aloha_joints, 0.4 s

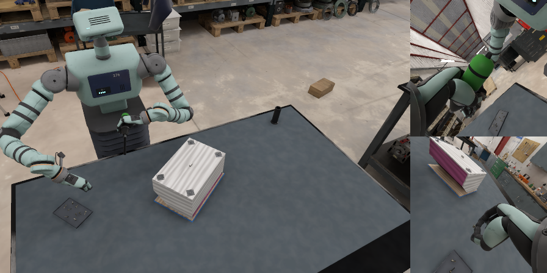R joints 41 57 -29 97 108 -78 10, 502 -225 170, -15 14 -98, 68 74 0, 0, tips 15 34 89, 16 45 91, 5 38 52. L joints 31 25 -23 127 108 -76 -7, 325 -23 279, -7 -63 -77, 2 77 -63, 0, tips 13 -35 102, 18 -40 103, 4 -38 102. Torso joints 267. Base. Camera 1314 -112 1151, -64 34 -69, 42 90 5
[0.536, 0.445, -0.407, 2.211, 1.884, -1.333, -0.127, 0.00, 0.013, -0.035, 0.102, 0.018, -0.040, 0.103, 0.004, -0.038, 0.102, 0.710, 0.997, -0.503, 1.690, 1.883, -1.364, 0.166, 0.00, 0.015, 0.034, 0.089, 0.016, 0.045, 0.091, 0.005, 0.038, 0.052, 0.267, 0.000, 0.000, 0.000]

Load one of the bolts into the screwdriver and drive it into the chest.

[0.594, 0.380, -0.482, 2.188, 1.831, -1.397, -0.202, 0.00, 0.019, -0.051, 0.095, 0.015, -0.019, 0.091, 0.004, -0.036, 0.101, 0.830, 0.961, -0.544, 1.651, 1.956, -1.445, 0.178, 0.00, 0.015, 0.039, 0.087, 0.017, 0.041, 0.088, 0.005, 0.037, 0.053, 0.267, 0.000, 0.000, 0.000]
